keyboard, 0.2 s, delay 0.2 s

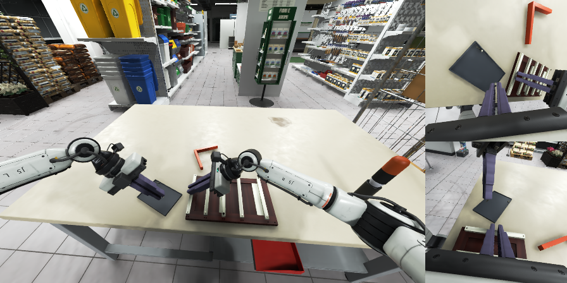R -80 480 318, -75 66 5, 6 0 100, 9. L -188 457 283, 54 84 3, 77 -51 39, 6. Base. Head 4 38. Camera 517, 0 61 79, 100 0 0

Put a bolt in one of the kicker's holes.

L> d7 r1 s4 i5 e7 j1 x6
